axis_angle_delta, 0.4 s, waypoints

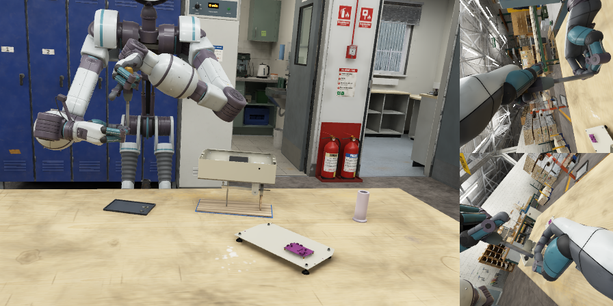R 744 -54 258, -41 91 -2, 91 40 -14, 0, tips 23 50 133, 28 65 136, 9 55 84. L 787 -7 400, 68 59 -43, -69 72 -11, 0, tips 85 -118 98, 31 -45 89, 7 -50 80. Base. Camera 2123 27 532, -95 19 -24, 18 98 6

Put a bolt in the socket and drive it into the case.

right position: -0.1 0.0 0.3; rotation: -0.72 -0.69 -0.08 0.1; gripper: 0.0; thumb: 0.5 0.7 -0.4; index: 0.1 -0.8 -0.5; middle: 0.0 0.1 -0.3
left position: 0.0 0.0 -0.2; rotation: 0.79 -0.61 0.05 0.6; thumb: -0.1 0.1 0.1; index: 0.0 0.0 -0.5; middle: 0.0 -0.3 -0.5
base: 0.0 0.0 0.0
